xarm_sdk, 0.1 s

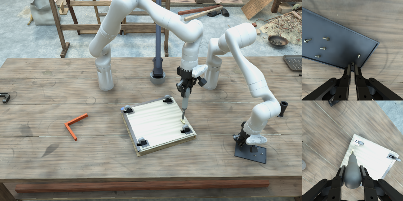R 409 121 1017, 3 2 -100, 68 -73 0, 34. L 537 404 790, -24 -2 -97, 7 -100 0, 8. Camera 1311 -56 1812, -73 1 -69, 1 100 0
right.set_servo_cartesian([408.8, 120.5, 1016.5, 179.7, -1.9, 43.2])
right.set_gripper_position(342)
left.set_servo_cartesian([537.0, 403.6, 790.1, 179.9, 13.9, 4.3])
left.set_gripper_position(80)

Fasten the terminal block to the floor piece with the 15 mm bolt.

right.set_servo_cartesian([407.2, 120.8, 1015.5, 179.8, -2.3, 43.3])
right.set_gripper_position(244)
left.set_servo_cartesian([536.8, 403.5, 789.5, 179.9, 13.8, 4.4])
left.set_gripper_position(90)
